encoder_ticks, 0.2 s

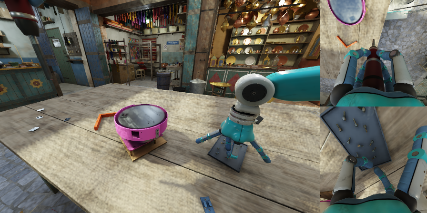R joints 65 43 -80 94 73 -74 -98, 448 -178 33, 0 0 -100, -96 28 0, 7, tips 0 -10 111, 96 0 109, 0 10 111, -96 0 108. L joints 96 76 -59 114 -63 105 -75, 370 274 410, 0 0 -100, -76 -66 0, 22, tips 0 17 123, 18 0 122, 0 -18 122, -19 0 122. Torso joints 452. Base. Head 7 25. Camera 168 12 318, 90 11 -42, 13 -99 0
2787,2533,1142,3119,2882,1201,934,7,0,-10,111,96,0,109,0,10,111,-96,0,108,3139,2914,1380,3343,1332,3248,1199,22,0,17,123,18,0,122,0,-18,122,-19,0,122,452,0,0,2048,2131,2332

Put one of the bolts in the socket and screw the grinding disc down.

2782,2526,1142,3110,2878,1204,948,7,0,-10,111,96,0,108,0,10,111,-96,0,109,3140,2914,1381,3342,1333,3249,1200,7,-1,-6,109,-15,-1,96,-4,16,96,17,-1,95,452,0,0,2048,2130,2332
